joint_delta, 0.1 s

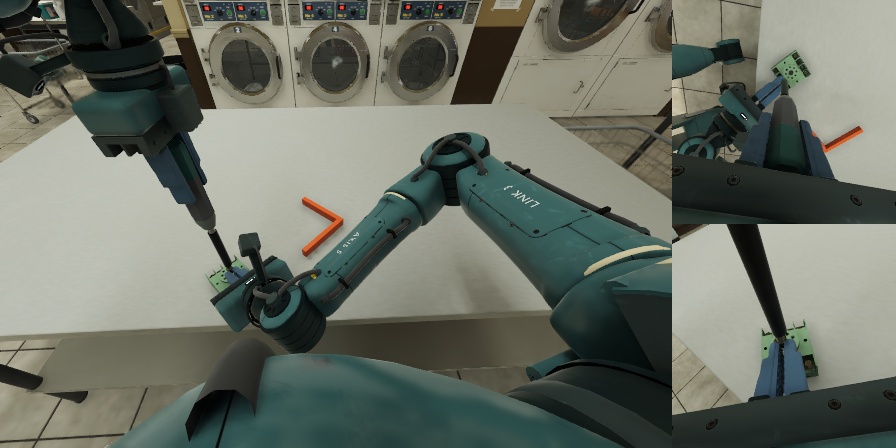R joints 81 13 -113 124 6 -79 -79, 402 74 60, 76 43 -48, 49 -87 0, 4. L joints 113 28 -89 99 -67 97 144, 413 76 256, -1 -2 -100, 95 -32 0, 28. Torso joints 285. Base. Head -17 46. Camera 106 -24 454, 66 -21 -72, -30 -95 0

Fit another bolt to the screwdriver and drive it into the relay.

R501500501501501500500497 L499500499501499499500472 B500500500
